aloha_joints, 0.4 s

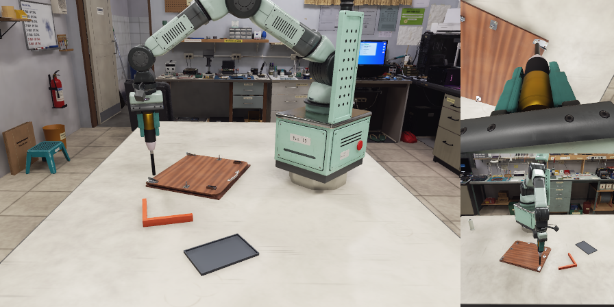R joints -62 52 -10 75 8 55 82, 330 455 191, 1 -4 -100, 51 86 -3, 34. Camera -596 1012 487, 67 -66 -33, -70 -72 1
[-1.088, 0.910, -0.181, 1.309, 0.136, 0.960, 1.431, 0.37]

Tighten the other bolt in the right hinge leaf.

[-1.171, 1.068, -0.252, 1.006, 0.058, 1.190, 1.549, 0.00]
